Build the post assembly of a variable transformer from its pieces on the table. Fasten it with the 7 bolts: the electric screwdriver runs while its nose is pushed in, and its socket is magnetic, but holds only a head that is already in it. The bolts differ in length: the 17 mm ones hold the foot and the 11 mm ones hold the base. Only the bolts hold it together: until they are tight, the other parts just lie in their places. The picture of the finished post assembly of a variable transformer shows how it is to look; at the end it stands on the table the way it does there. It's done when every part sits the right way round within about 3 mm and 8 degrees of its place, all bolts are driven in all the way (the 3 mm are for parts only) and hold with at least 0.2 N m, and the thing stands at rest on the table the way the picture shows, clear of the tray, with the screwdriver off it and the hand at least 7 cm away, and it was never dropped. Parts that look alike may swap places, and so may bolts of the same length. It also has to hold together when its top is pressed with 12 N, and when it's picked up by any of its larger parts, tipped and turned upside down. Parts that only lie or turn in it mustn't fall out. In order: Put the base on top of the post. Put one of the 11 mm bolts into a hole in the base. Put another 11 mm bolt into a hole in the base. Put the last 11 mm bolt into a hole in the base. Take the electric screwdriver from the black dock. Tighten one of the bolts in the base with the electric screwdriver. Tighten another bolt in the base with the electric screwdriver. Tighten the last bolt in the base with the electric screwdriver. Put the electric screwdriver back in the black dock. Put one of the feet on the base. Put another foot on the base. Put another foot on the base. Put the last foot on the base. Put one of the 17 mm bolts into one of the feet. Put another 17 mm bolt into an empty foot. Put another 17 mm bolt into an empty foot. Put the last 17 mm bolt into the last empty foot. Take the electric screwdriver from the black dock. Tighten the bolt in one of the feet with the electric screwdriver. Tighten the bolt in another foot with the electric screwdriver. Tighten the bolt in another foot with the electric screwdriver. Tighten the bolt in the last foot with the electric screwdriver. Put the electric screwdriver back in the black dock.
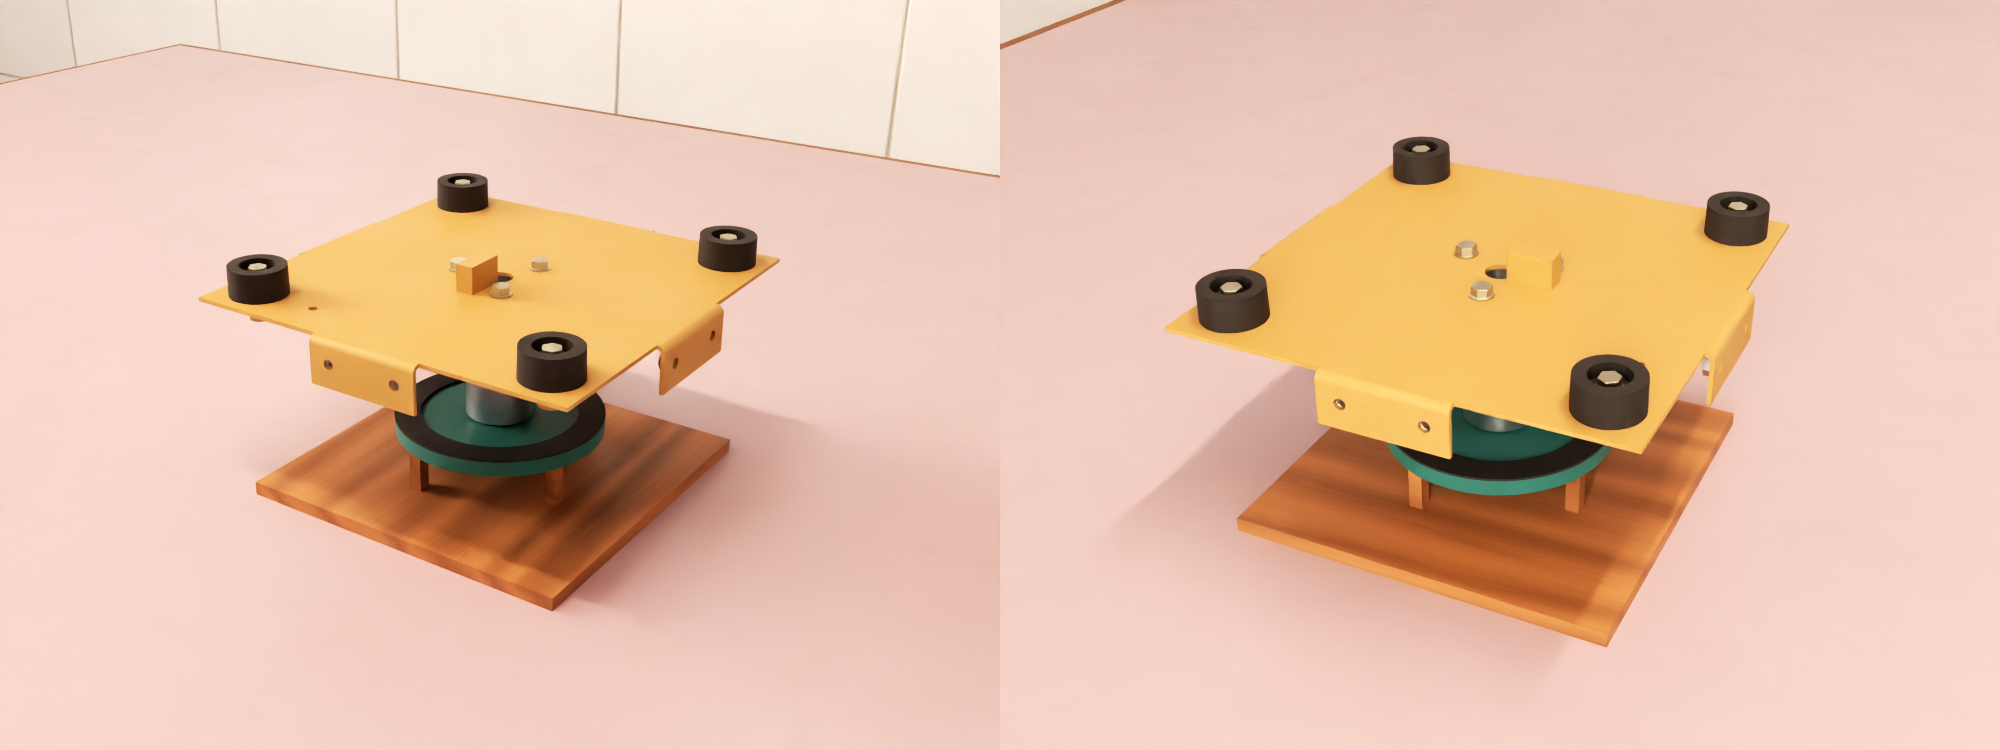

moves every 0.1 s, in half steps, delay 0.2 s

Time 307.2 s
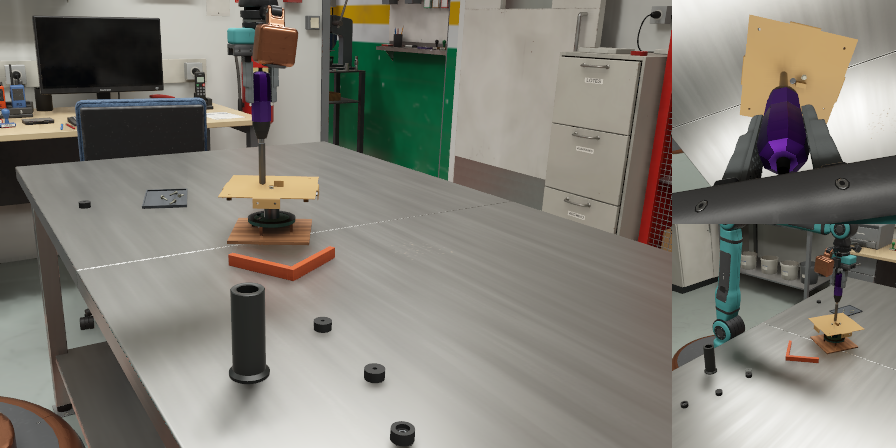C516 R468526566501600500592499539034

hold
hold
R499508497
hold
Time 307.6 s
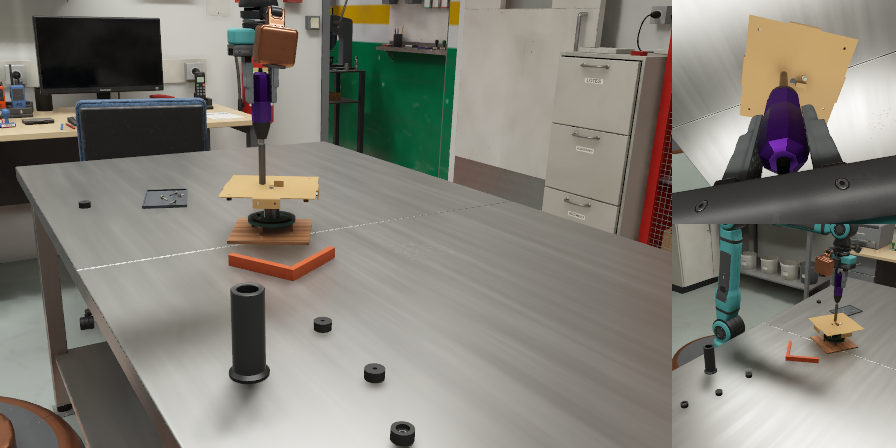C516 R468526567500600500592500539034

hold
R498508499
hold
hold
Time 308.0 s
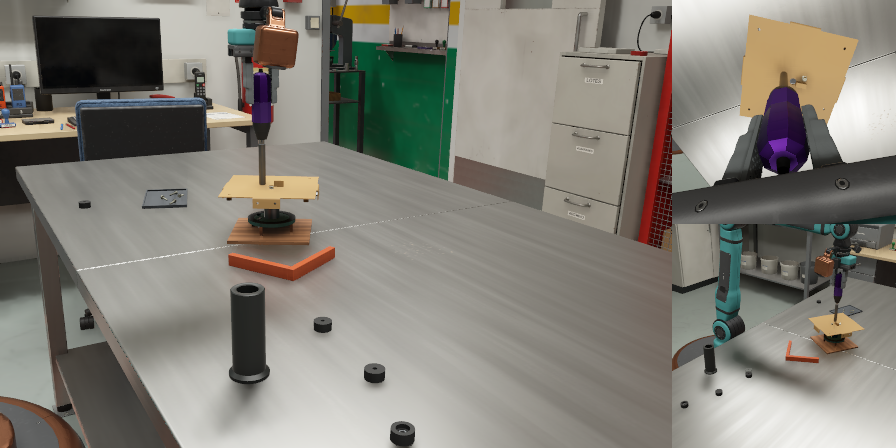C516 R468526566500600500592500539034

hold
hold
hold
hold
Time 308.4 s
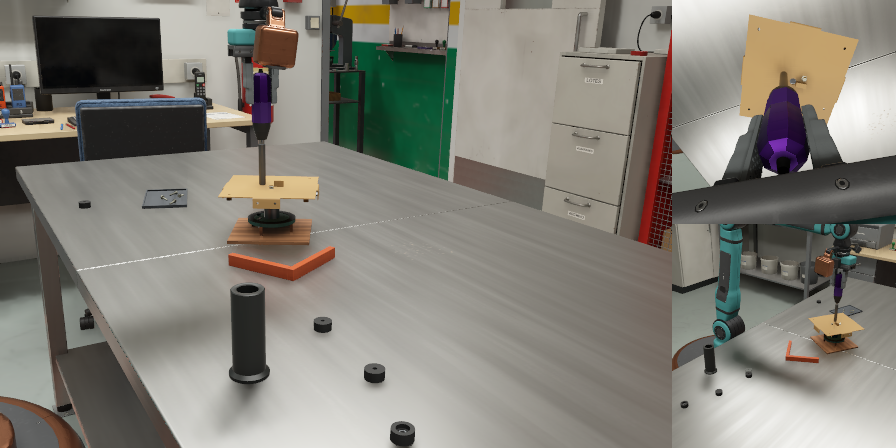C516 R468526566500600500592500539034

hold
hold
hold
hold
hold
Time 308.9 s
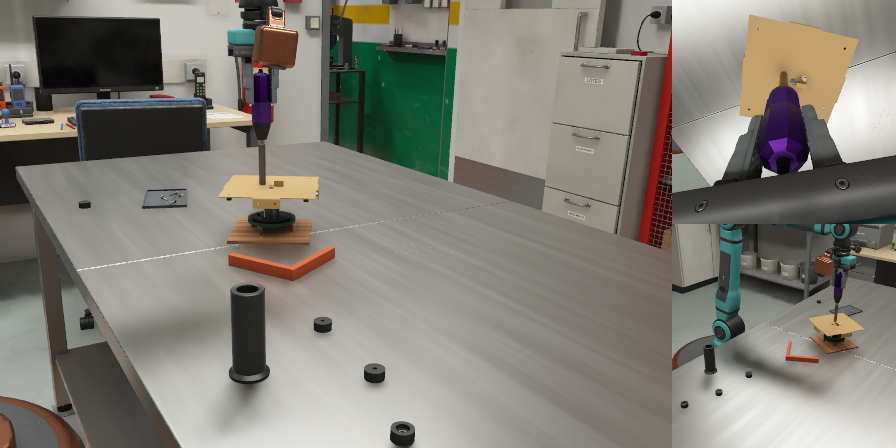C516 R468526566500600500592500539034

hold
R498502499
R498496499
R498488499
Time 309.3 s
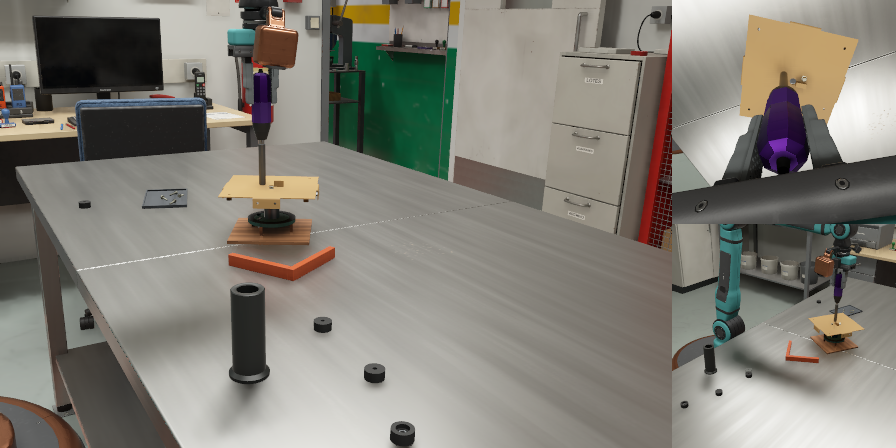C516 R468526566500600500592500539034

R498482499
R501472498
R507456497
R523454494
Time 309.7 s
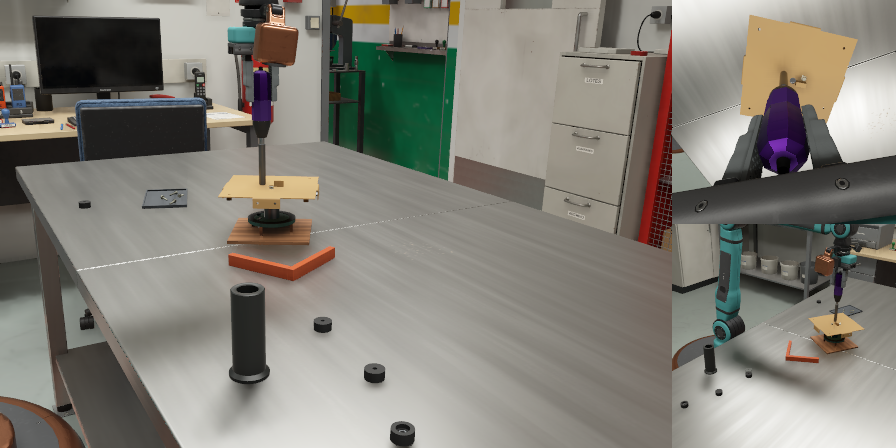C516 R468525567500600500592500539034

R544468489
R555488486
R552498487
R536500490
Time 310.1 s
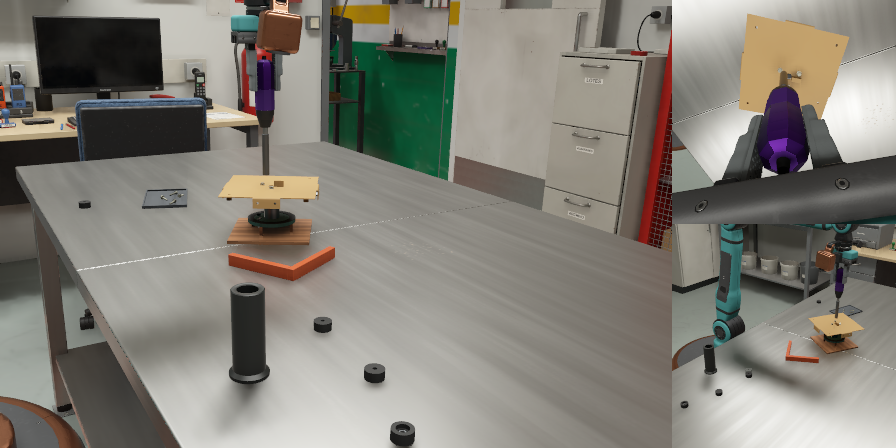C516 R471520566500600500592500539034

hold
R507496497
hold
hold
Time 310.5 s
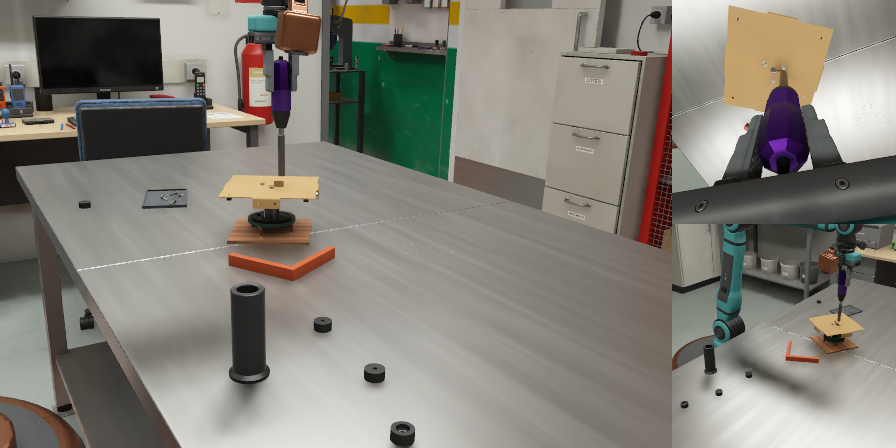C516 R478520564500600500592500539034

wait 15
R497496501
R495498504
R493500510
R492502512
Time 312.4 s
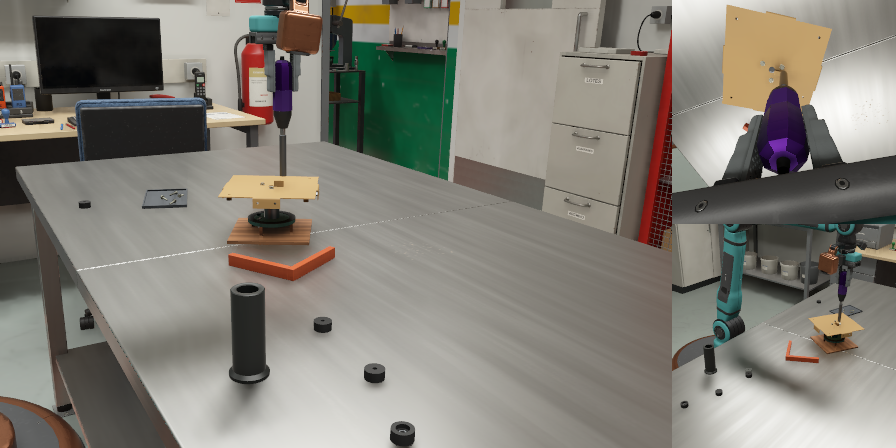C516 R478520565500600500592500539034

R493504510
R496508507
R497508505
R498506503
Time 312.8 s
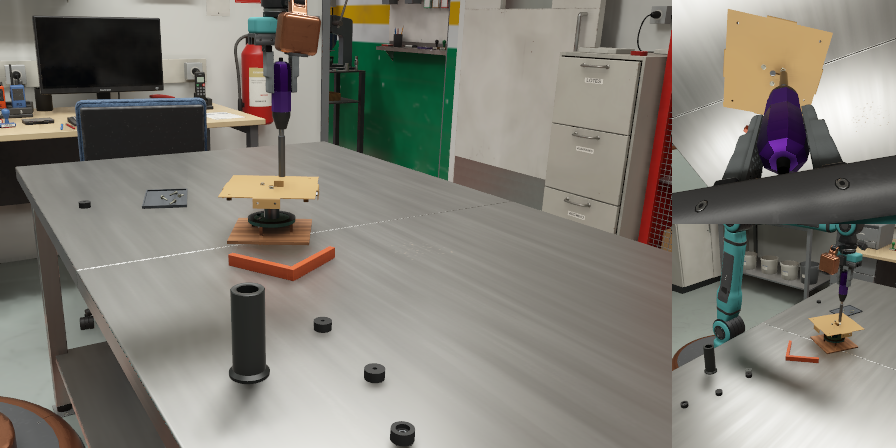C516 R478521566500600500592500539034

hold
hold
hold
hold
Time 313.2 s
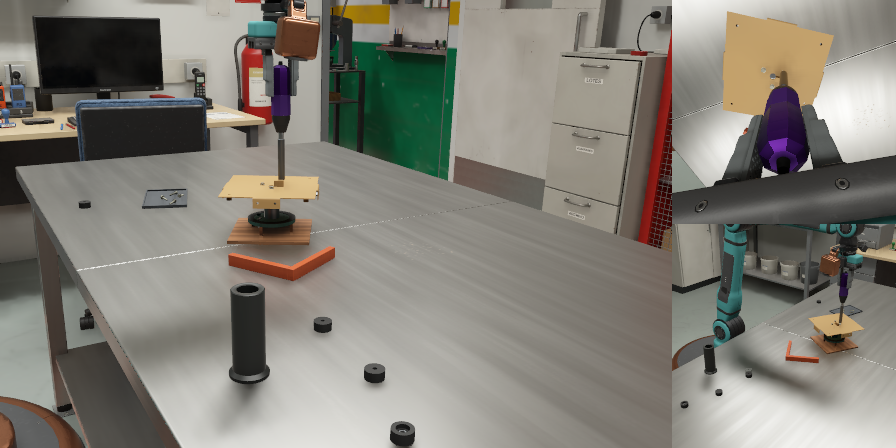C516 R477523567500600500592500539034

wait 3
R498498499
hold
R497500498
hold
hold
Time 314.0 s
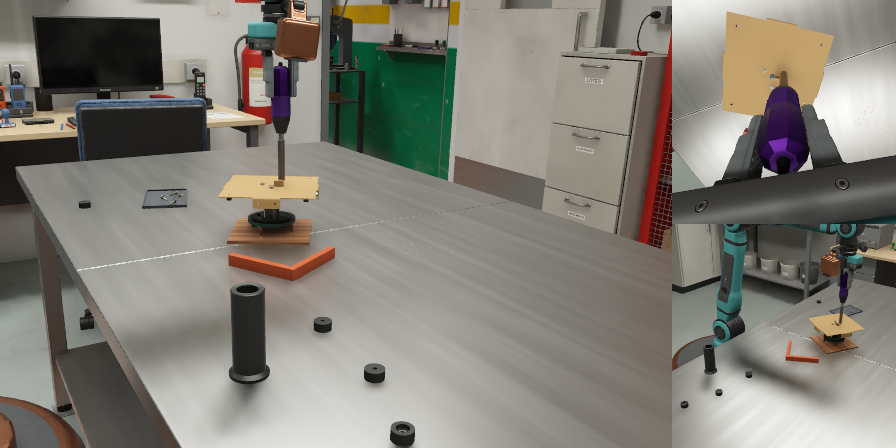C516 R477523567500600500592500539034

R498496499
hold
R498498499
R497498501
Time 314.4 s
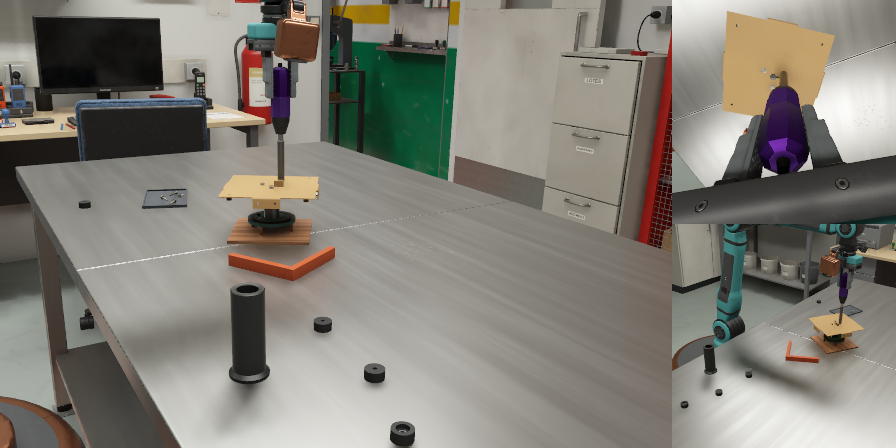C516 R477524567500600500592500539034

hold
R496498502
R496498502
R496498502
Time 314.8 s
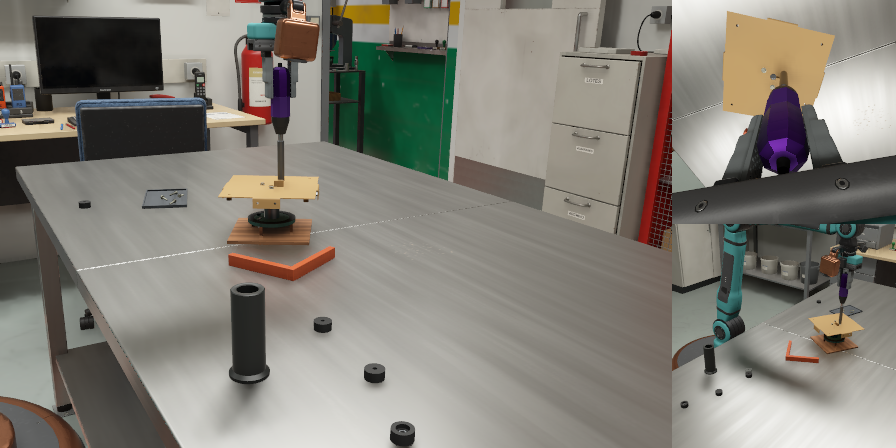C516 R477524567500600500592500539034

hold
hold
hold
hold
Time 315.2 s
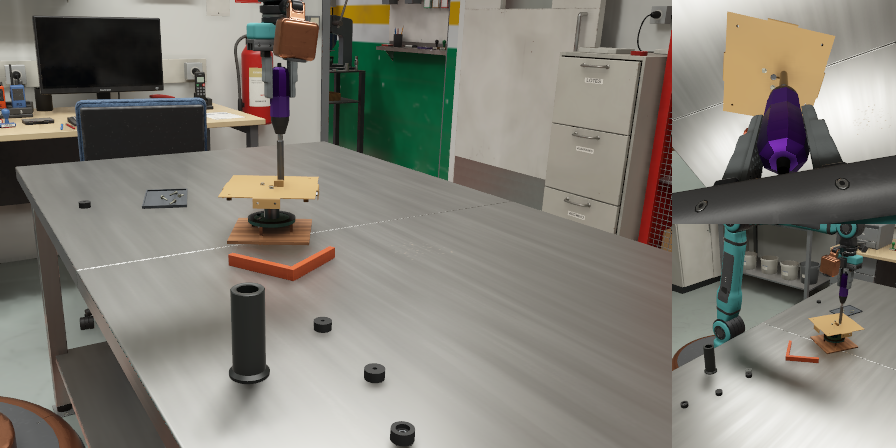C516 R477524567501600499592500539034

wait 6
R497502501
R498504499
R498506499
R498506499
hold
hold
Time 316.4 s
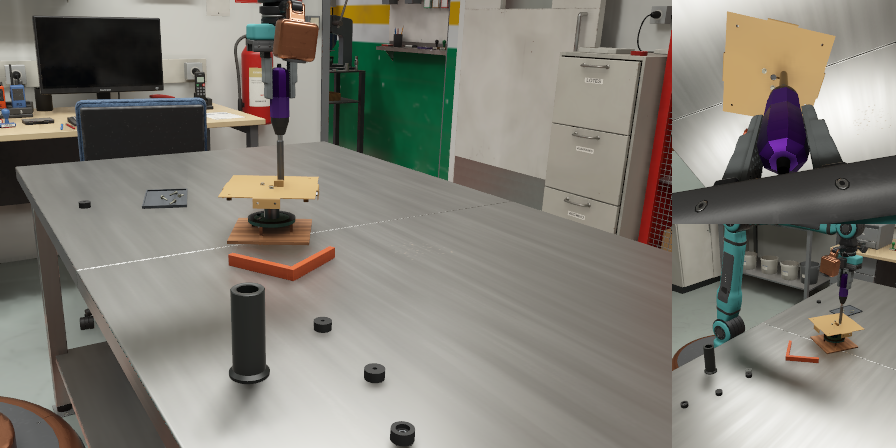C516 R477524567501600499592500539034

R497504501
R497506501
hold
hold
R498506499
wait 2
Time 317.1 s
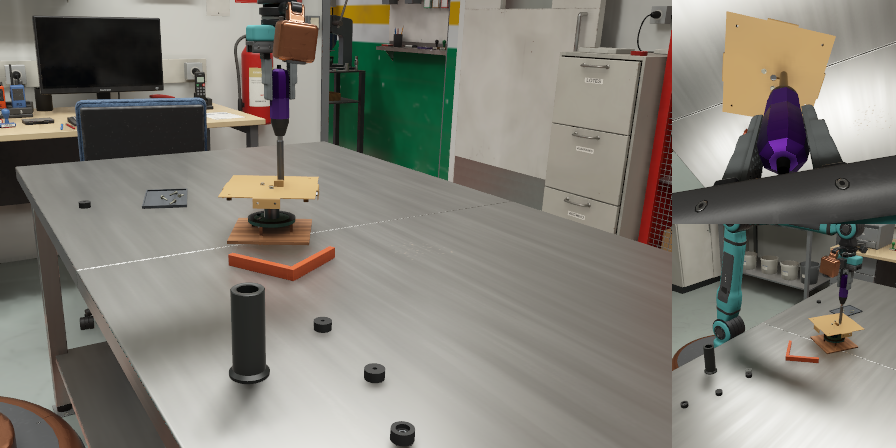C516 R477524567501600499592499539034

hold
R497506501
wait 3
R498508499
hold
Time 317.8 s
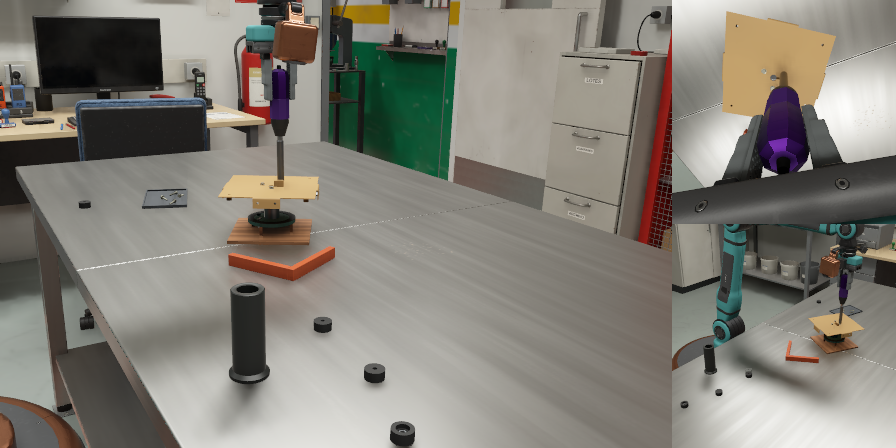C516 R477525567501600499592499539034

hold
R500506500
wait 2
R497508501
hold
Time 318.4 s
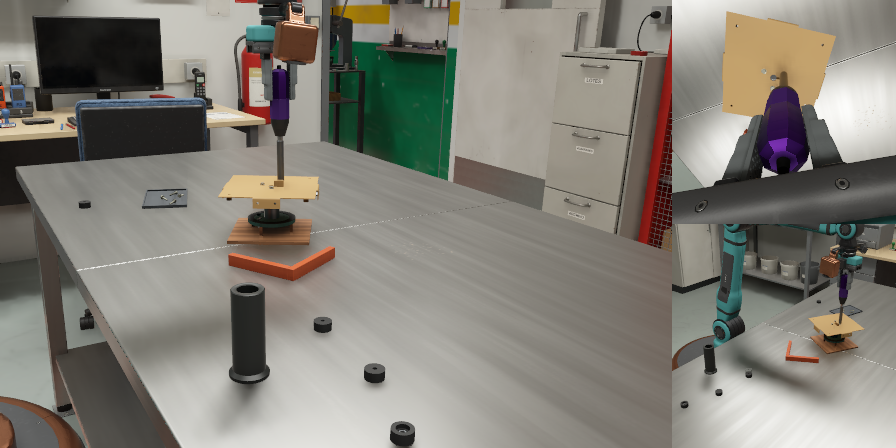C516 R477525567501600499592500539034

R497506501
hold
hold
hold
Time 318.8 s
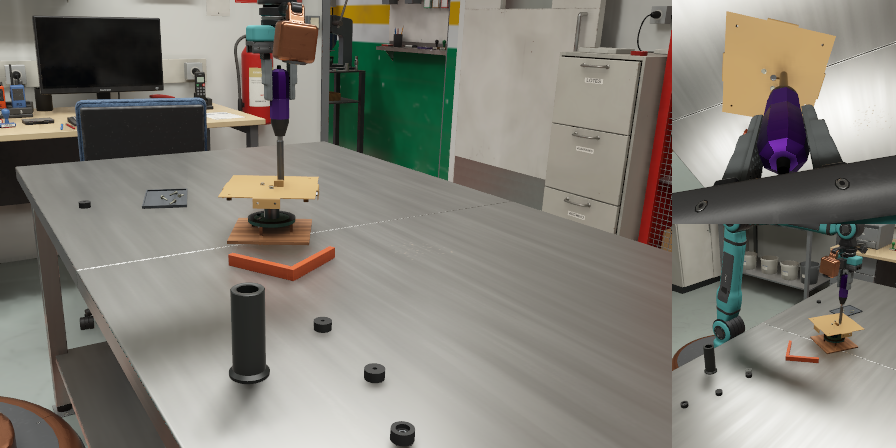C516 R477525567501600499592499539034

R498508499
hold
hold
R497506501
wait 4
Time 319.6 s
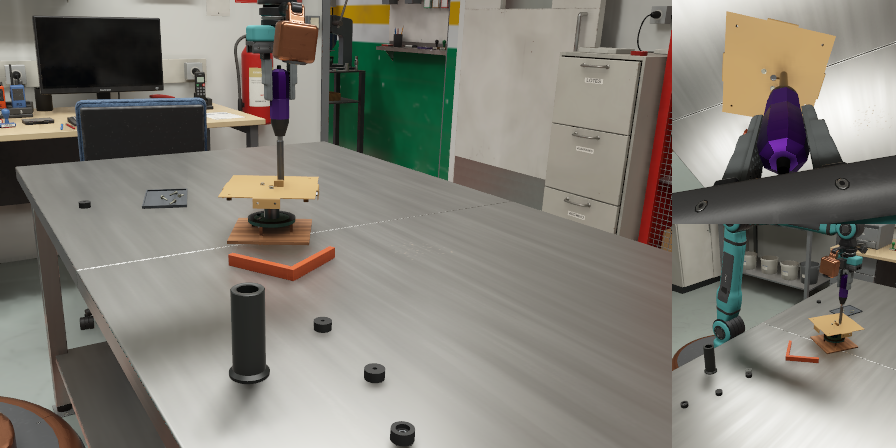C516 R477525567501600499592499539034

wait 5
R498502499
R498498499
R497494501
R497494501
R497494501
hold
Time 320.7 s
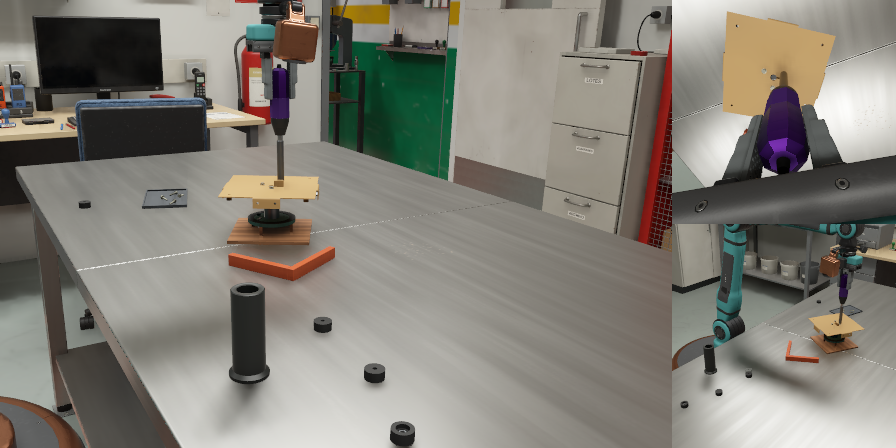C516 R477524567501600499592499539034

hold
R497496501
hold
hold
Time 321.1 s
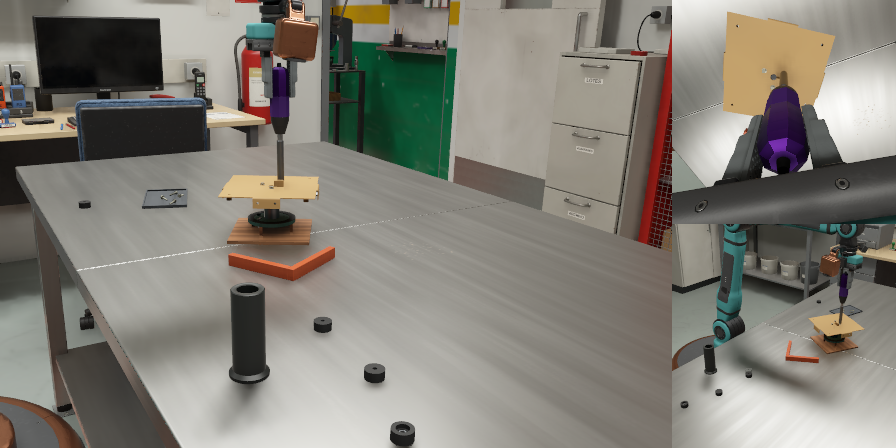C516 R477524567501600499592500539034

hold
hold
hold
hold
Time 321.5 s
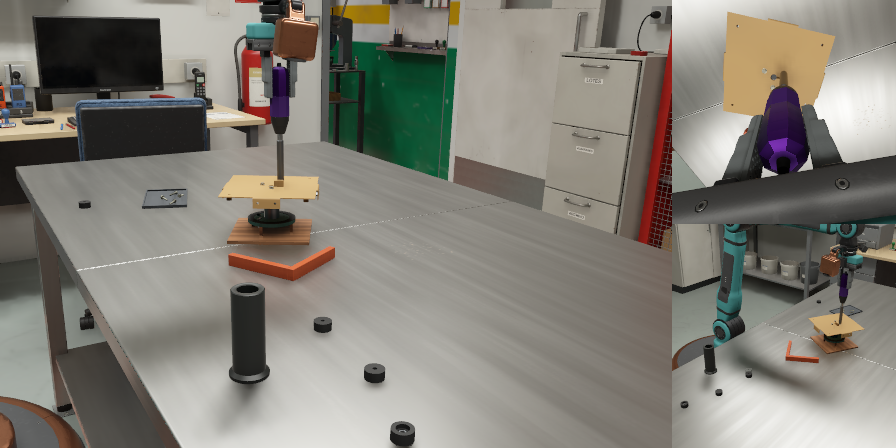C516 R477523567501600499592500539034

hold
hold
R498498499
R498502499
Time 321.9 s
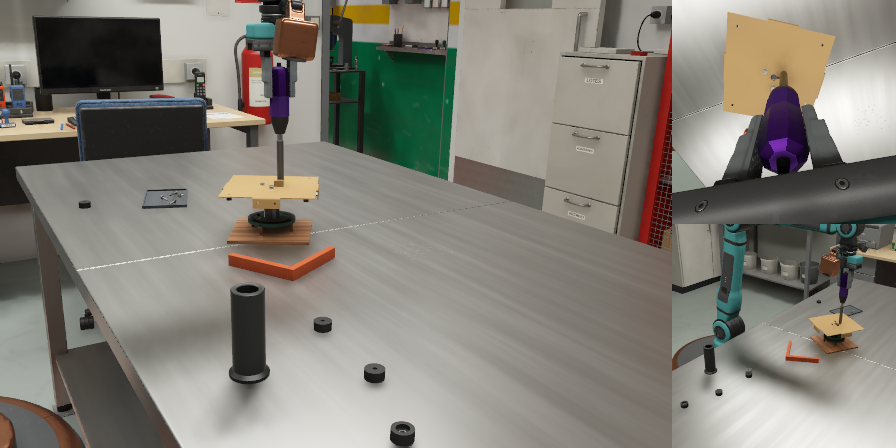C516 R477523567501600499592500539034

R498506499
hold
R497506501
hold
R497506501
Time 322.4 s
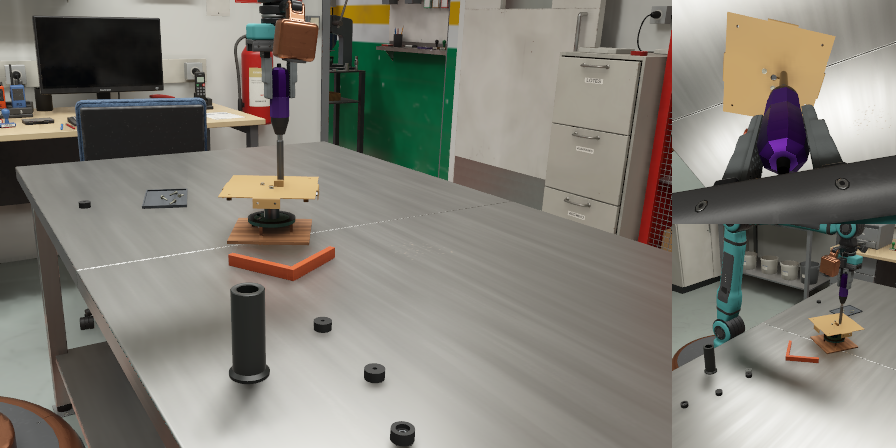C516 R477524567501600499592500539034

R497506501
hold
R497506501
hold
